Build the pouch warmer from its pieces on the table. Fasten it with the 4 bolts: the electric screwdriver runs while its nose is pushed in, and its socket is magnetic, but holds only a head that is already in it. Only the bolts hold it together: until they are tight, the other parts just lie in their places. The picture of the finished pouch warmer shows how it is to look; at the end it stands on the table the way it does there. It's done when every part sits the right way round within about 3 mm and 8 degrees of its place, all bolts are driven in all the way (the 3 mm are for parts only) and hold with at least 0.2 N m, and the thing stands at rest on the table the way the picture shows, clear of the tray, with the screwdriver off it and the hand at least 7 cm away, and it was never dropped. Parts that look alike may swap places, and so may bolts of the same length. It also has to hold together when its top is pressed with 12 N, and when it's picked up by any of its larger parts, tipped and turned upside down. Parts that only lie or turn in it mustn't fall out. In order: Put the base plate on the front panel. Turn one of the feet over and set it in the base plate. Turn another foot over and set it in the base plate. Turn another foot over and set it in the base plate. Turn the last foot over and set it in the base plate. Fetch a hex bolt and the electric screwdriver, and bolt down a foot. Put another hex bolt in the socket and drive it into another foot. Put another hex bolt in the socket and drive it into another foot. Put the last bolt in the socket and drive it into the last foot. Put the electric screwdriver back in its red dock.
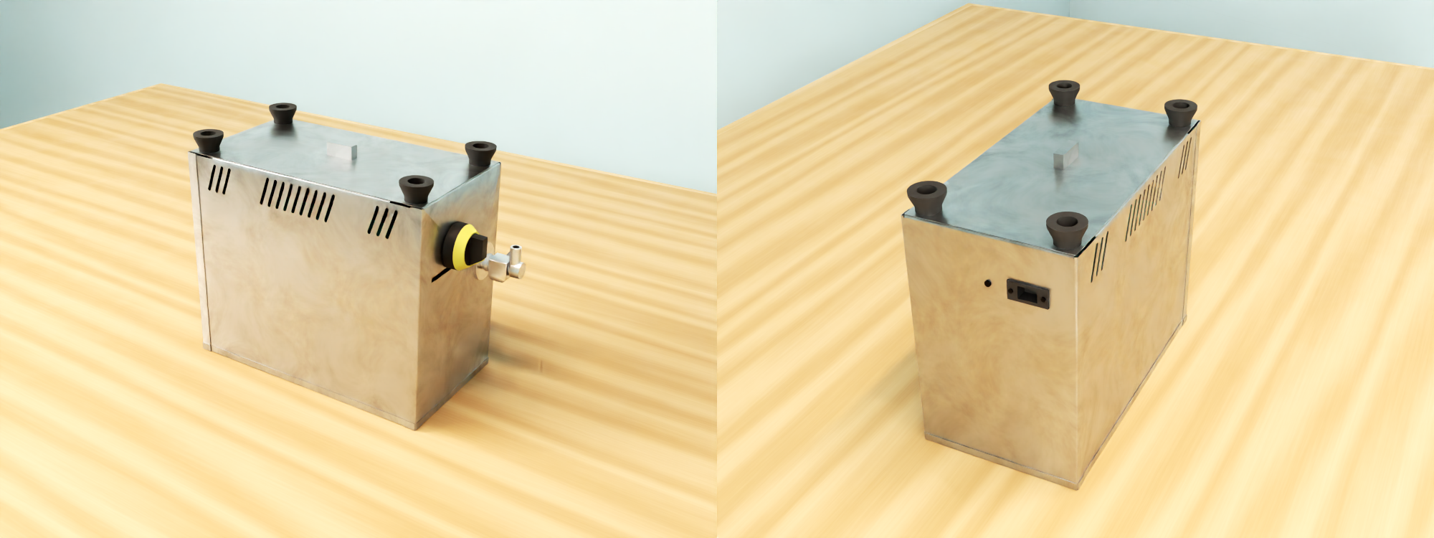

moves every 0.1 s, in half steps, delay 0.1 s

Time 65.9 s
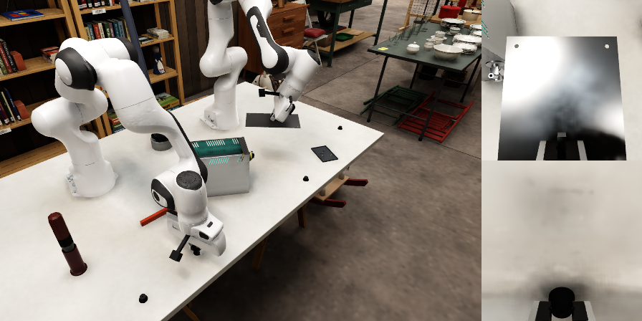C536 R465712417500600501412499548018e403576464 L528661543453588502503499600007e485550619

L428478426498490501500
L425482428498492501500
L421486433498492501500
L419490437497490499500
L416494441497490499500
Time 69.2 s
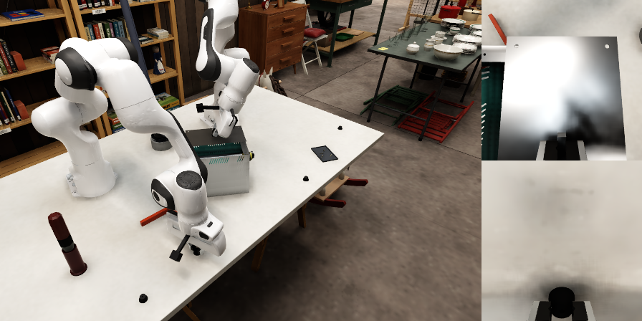C536 R465712417500600501412499548018e403576464 L473661512454588492482500598007e477551614

L506506474
L508508468
L507510464499500503500
L507510464
L508510468
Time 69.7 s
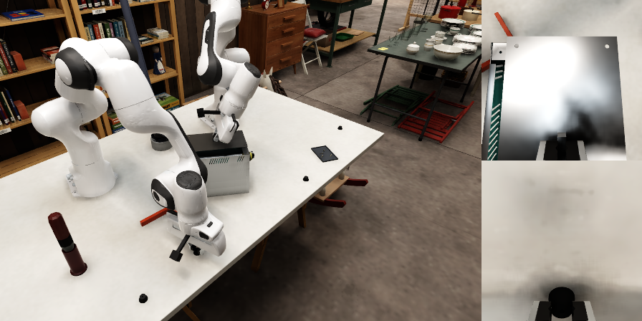C536 R465712417500600500412499548018e403576464 L474663505453588492482499598007e480552607

L505508475
L502508484
L500508493
L501506497
L502506499
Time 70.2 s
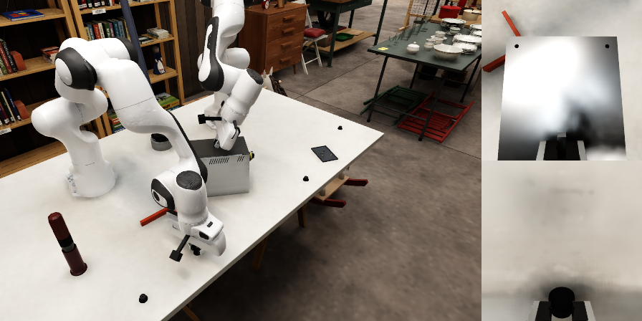C536 R465712417500600500412499548018e403576464 L475665499453588492482499598007e483554601

L503504501500502500500
L501502502
hold
hold
hold
hold
hold
L500502500
hold
L500504500
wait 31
L501504502
hold
hold
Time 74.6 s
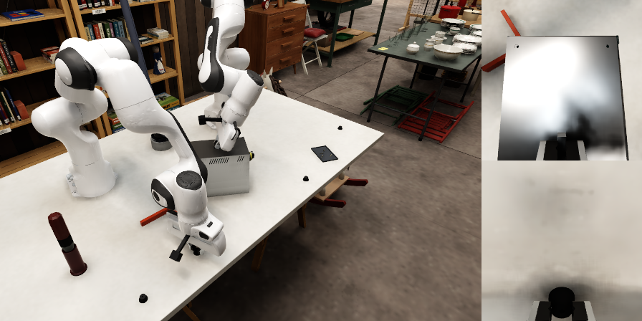C536 R465712417500600501412499548018e403576464 L476666499453588492483500599007e483555601

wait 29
L499504503
L499504503500498500500
hold
L499502503
hold
L499502503
hold
hold
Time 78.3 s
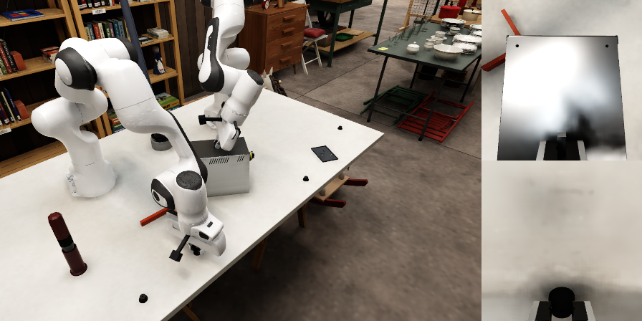C536 R465712417500600501412499548018e403576464 L476666500453588492482500598007e483554601

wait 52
L500504500500500500518
R500494500
R500484500
R502466506505502497500 L498494501
R503450515512502492500 L498484501499498503500
R507432529521504488500 L504470499498494511500
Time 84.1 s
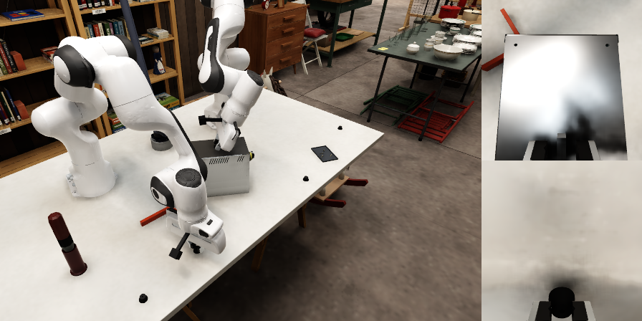C536 R465709418500600502413499548017e401574465 L476666500453588492482500598025e483554601

R513420544530506484500 L509460499495488521514
R517416561535506481500 L514448500490478536500
R519418571539508476500 L518440502486472548500
R520422580541508475500 L528438503479466555500
R522422582541508475500 L529436504474464558500
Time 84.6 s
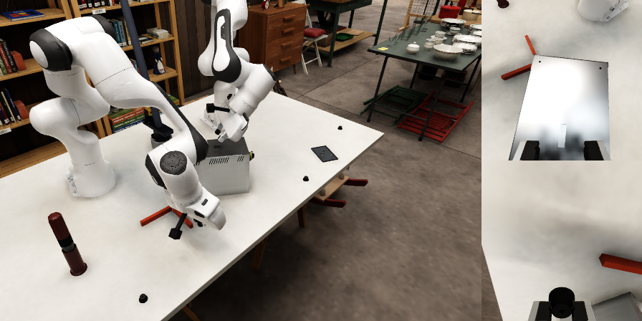C536 R468689431516595526415500553017e388564468 L478655500436574478468500595039e482552607

R525424584541506475500 L533438506471464561500
R526424581541506475500 L535438505465464560500
R524424583540506473500 L537442504463464552500
R524422585540508473500 L536448507464468546500
R524422585539508471500 L531458506470474535500
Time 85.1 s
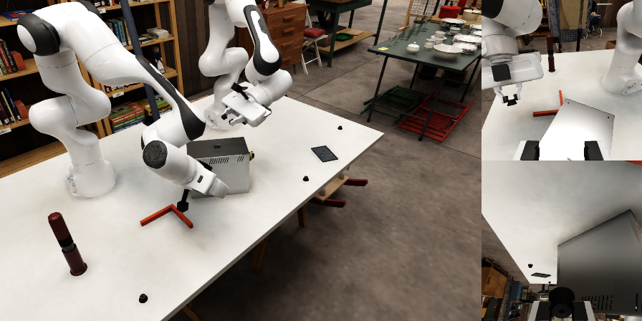C536 R474670452539575554419500559017e379557477 L486639501424525440438501579039e482551615

R524424585539506471500 L522472504478482525500
R521426585540506470500 L510484500487492513500
R519428586539506469500
R518430584538506470500 L500500500499500503500
R521430585538506470500
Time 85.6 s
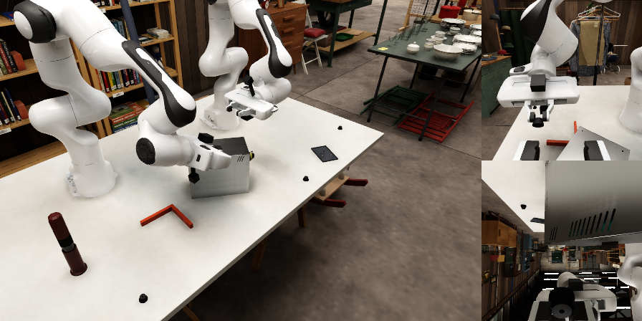C536 R480650474559541570423500564017e372552487 L491632502431500428428501569039e483551616

R520436580535506469500
R519442579531506472500
R515454562524506479500
R512464543518504483500
R505480521510502491500
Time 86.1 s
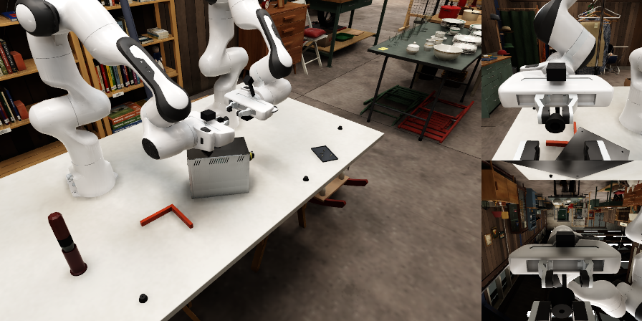C536 R485634494569506573427500569017e369551494 L491632502431500428428500569039e483551616

R501492509
hold
hold
hold
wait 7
L495500496
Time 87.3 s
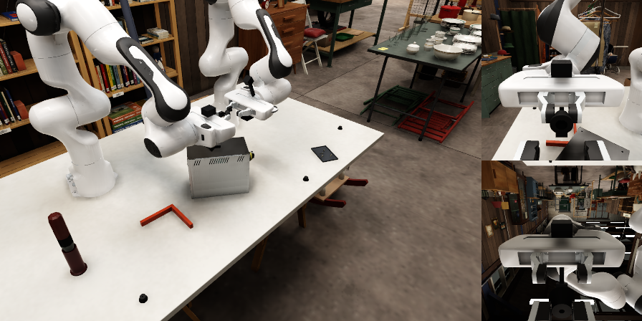C536 R486632497569500572428500569017e369551495 L491632502431500428428500569039e483551616

L489500488
L484500484
L484500484
L487500487
L489500491
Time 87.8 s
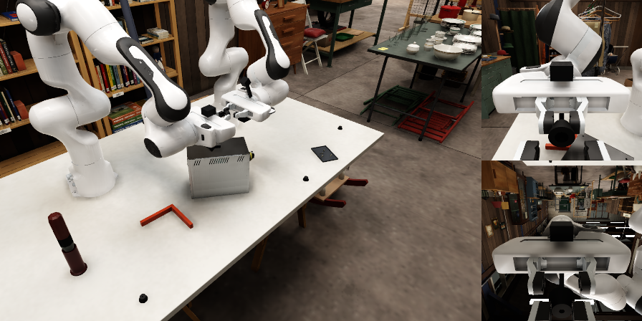C536 R486632497569500572428500569017e369551495 L488632499431500428428500569039e483551614

L493500493
L494500494
L495500496
hold
hold
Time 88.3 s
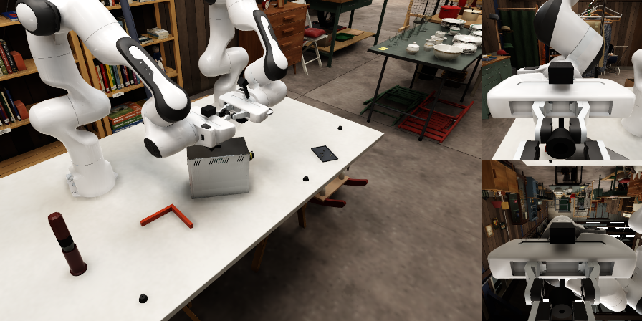C536 R486632497569500572428500569017e369551495 L486633497431500428428500569039e483551614

L502500499500500500497
hold
L500500500
L500500500500500500497
hold
L500500500500500500497
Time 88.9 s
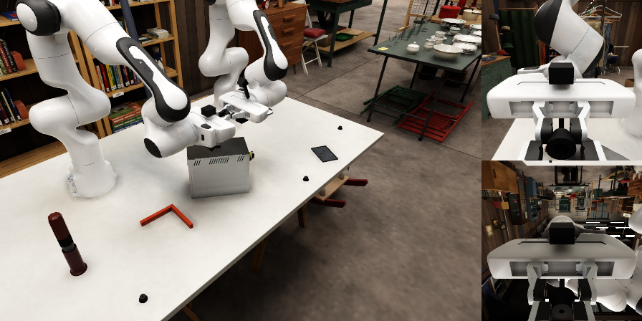C536 R486632497569500572428500569017e369551495 L486632497431500428428500569033e483551614

hold
L500500500500500500497
hold
L500500500500500500497
hold
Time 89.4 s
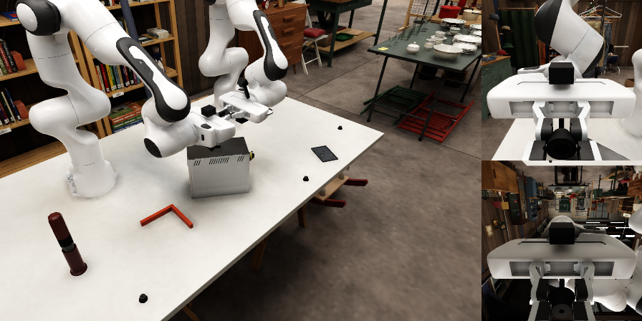C536 R486632497569500572428500569017e369551495 L486633497431500428428500569027e483551613

L500500500500500500497
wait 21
R500500500500500500515
hold
hold
hold
